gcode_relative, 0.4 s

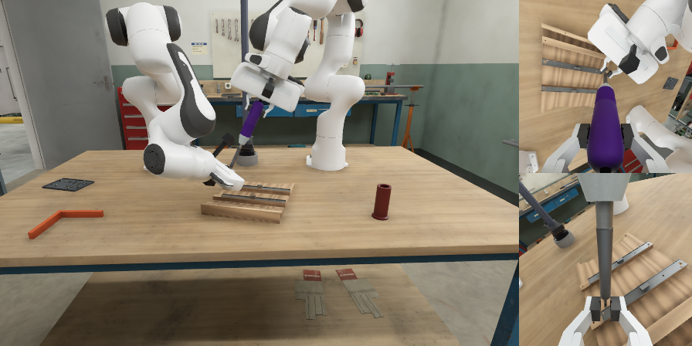R 455 -58 884, -76 54 -36, 65 69 -32, 10. L 446 32 1065, 0 -42 -91, 0 -91 42, 34. Camera 1343 5 1186, -94 4 -33, 4 100 0

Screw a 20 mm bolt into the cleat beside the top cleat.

T1 G91 G1 X2.1 Y-1.3 Z1.2 A0.0 B0.0 C0.0 S7.5
T2 G91 G1 X0.0 Y0.0 Z0.0 A0.0 B0.0 C0.0 S0.1
